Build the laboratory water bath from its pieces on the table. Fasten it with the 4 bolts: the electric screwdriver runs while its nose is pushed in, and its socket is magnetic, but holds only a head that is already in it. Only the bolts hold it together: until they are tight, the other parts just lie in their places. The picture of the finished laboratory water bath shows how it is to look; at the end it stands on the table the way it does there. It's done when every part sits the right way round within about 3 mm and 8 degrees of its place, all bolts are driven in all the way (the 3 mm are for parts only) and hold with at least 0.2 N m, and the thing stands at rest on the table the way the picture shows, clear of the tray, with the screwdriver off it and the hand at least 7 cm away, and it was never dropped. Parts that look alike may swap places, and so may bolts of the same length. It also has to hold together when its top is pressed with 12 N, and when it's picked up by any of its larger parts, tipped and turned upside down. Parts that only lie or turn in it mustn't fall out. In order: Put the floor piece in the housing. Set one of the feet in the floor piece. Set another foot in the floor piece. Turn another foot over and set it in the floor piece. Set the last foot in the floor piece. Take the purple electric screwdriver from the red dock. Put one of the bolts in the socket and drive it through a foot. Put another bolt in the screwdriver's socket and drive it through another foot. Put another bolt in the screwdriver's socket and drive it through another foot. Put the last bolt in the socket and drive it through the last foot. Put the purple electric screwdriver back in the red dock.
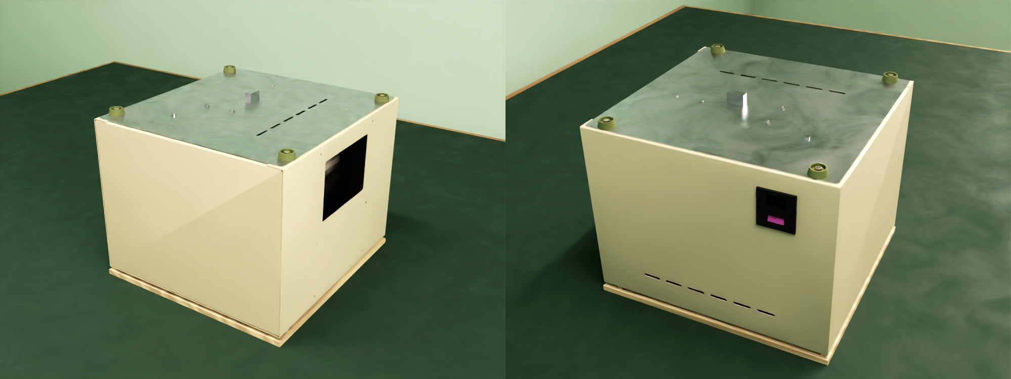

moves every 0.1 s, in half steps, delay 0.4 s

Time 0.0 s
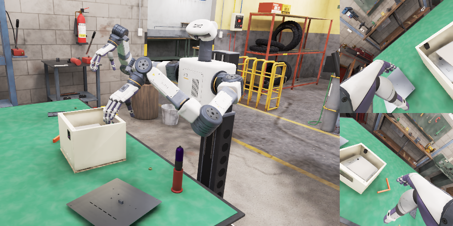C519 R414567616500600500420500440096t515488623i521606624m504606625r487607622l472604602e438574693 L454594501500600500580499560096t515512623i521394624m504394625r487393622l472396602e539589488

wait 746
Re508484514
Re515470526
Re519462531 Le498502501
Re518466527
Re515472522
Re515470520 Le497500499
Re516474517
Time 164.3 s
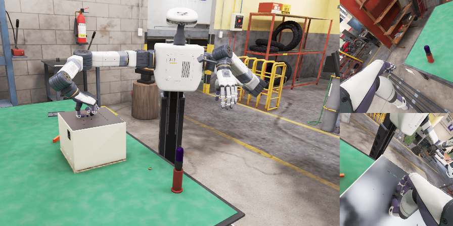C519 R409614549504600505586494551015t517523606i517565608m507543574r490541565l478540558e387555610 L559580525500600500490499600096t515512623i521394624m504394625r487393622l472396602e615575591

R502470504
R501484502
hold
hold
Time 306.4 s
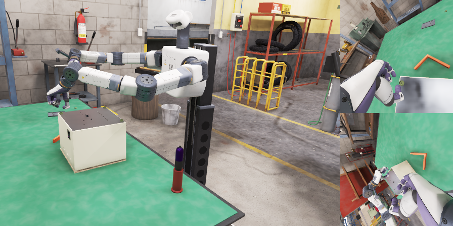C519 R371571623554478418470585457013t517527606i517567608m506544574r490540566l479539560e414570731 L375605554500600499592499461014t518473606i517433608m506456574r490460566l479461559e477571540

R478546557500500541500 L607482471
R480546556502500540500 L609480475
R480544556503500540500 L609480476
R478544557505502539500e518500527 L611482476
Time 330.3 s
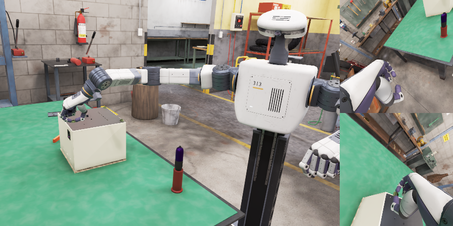C519 R404606510491597521403496476004t516533606i518559608m507545565r490542558l479541552e481566574 L597587389500600500599500515014t518473606i517433608m506456574r490460566l479461559e693569413

hold
hold
hold
hold
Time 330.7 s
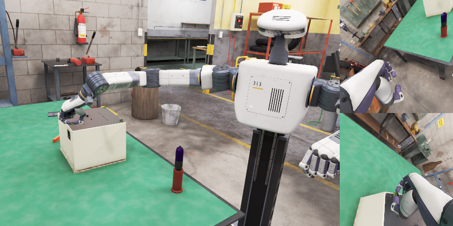C519 R403609511494597522401496488004t516533606i518559608m507545565r490542558l479541552e481567570 L597587389500600500599500515014t518473606i517433608m506456574r490460566l479461559e693569413

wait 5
Ri501495497
hold
hold
Ri501495498
hold
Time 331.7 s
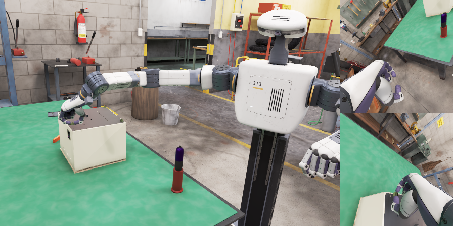C519 R403609511494597522401496488004t516533606i518559608m507545565r490542558l479541552e481567570 L597587389500600500599500515014t518473606i517433608m506456574r490460566l479461559e693569413

hold
hold
hold
hold
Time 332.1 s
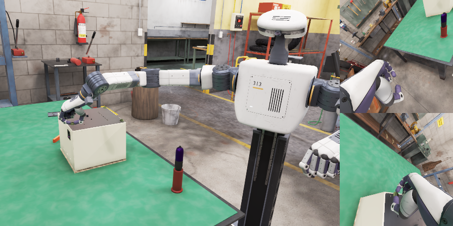C519 R403609512494597522401496488004t516533606i518559608m507545565r490542558l479541552e481567570 L597587389500600500599500515014t518473606i517433608m506456574r490460566l479461559e693569413

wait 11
Rt500502498
hold
hold
hold
hold
hold
hold
hold
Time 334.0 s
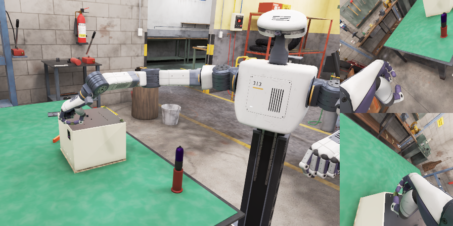C519 R403609512494597522401496488004t516533606i519559608m507545565r490542558l479541552e481567570 L597587389500600500599500515014t518473606i517433608m506456574r490460566l479461559e693569413

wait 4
R502502499
R502510499
R504516500
R503518501
R502516499
R500514500
R501510497
R500506500
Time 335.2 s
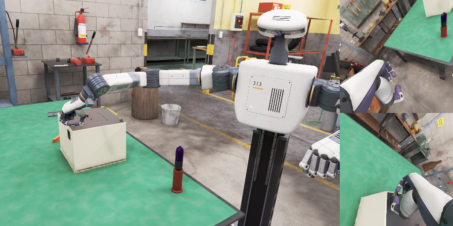C519 R403611511494597522401496488004t516533606i519559608m507545565r490542558l479541552e481567571 L597587389500600500599500515014t518473606i517433608m506456574r490460566l479461559e693569413

R500504500
hold
hold
hold
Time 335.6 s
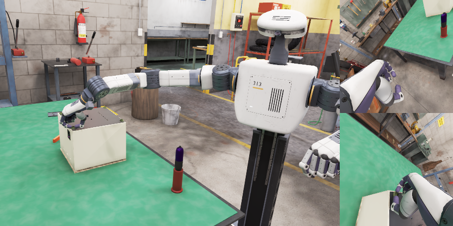C519 R403613511494597522401496488004t516533606i519559608m507545565r490542558l479541552e481568571 L597587389500600500599500515014t518473606i517433608m506456574r490460566l479461559e693569413

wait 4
R500502500
hold
hold
Rt501502499
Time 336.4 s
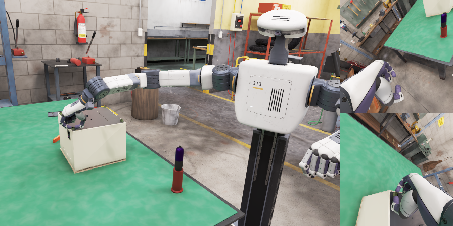C519 R403614511494597522401496488004t516533606i519559608m507545565r490542558l479541552e481568571 L597587389500600500599500515014t518473606i517433608m506456574r490460566l479461559e693569413

hold
hold
hold
Rt500501499i500498498
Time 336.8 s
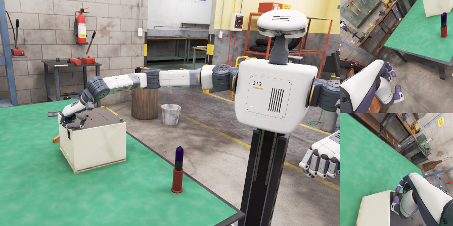C519 R403614511494597522401496488004t517533606i519559608m507545565r490542558l479541552e481568571 L597587389500600500599500515014t518473606i517433608m506456574r490460566l479461559e693569413

Rt499500500i500499500
Rt500498500i500502500
Rt500496501i500503500
hold
Rt500499500
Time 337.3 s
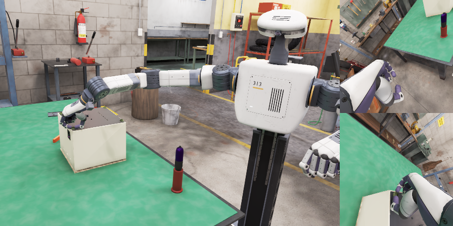C519 R403614511494597522401496488004t517533606i518559608m507545565r490542558l479541552e481568571 L597587389500600500599500515014t518473606i517433608m506456574r490460566l479461559e693569413

Rt500495500i499506500m500499503r500500502l500499502
Ri499505500m500499505r500498503l501498503
Rm500499507r500499506l500499505
Rt501498500m500500506
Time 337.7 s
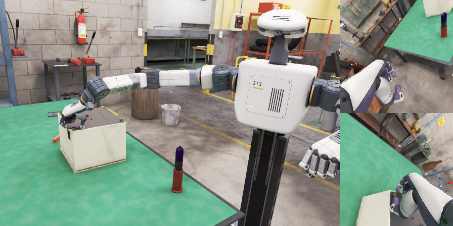C519 R403614511494597522401496488009t517530607i518562608m507545565r490542558l479541552e481568571 L597587389500600500599500515014t518473606i517433608m506456574r490460566l479461559e693569413

R500498500r500500504l500500503
R500494500m500500502
R500488500t500501500r500500502l500500502
R498484501
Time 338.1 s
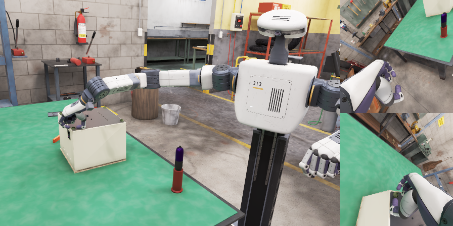C519 R403614511494597522401496488014t517526606i517567608m507544571r490540562l479539556e481568571 L597587389500600500599500515014t518473606i517433608m506456574r490460566l479461559e693569413

R498480501
R498474501t500501500m500500501
R498478501
R500488500
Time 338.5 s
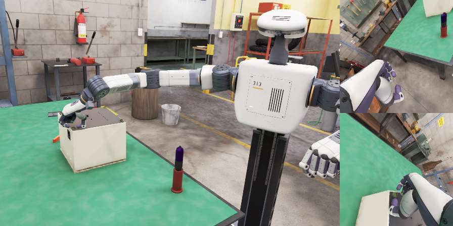C519 R403612511494597522401496488015t517526606i517567608m507544574r490540565l479539559e481568571 L597587389500600500599500515014t518473606i517433608m506456574r490460566l479461559e693569413

hold
hold
hold
hold
